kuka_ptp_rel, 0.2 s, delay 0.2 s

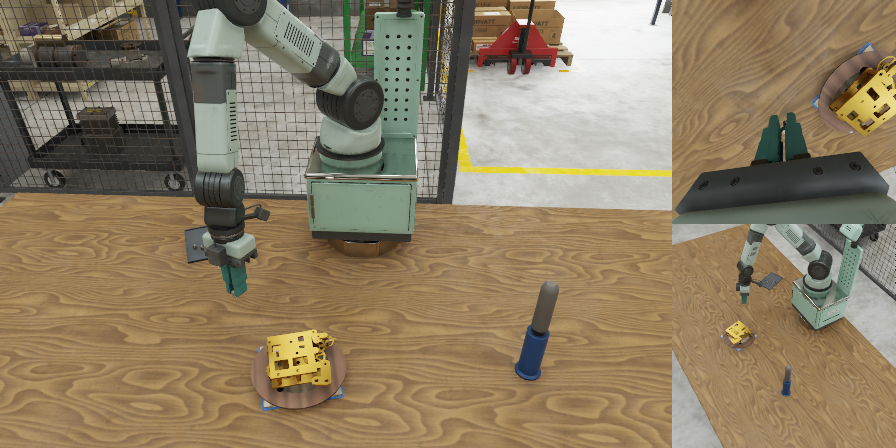R joints 47 41 17 124 -29 15 19, 349 -237 115, 9 2 -100, 43 90 6, 11. Camera 1105 63 806, -82 -10 -57, -10 99 -3

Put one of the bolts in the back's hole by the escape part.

PTP_REL {A1 -5.76, A2 -0.95, A3 -1.39, A4 2.10, A5 -2.09, A6 -3.63, A7 -0.40}
GRIP(0.0)
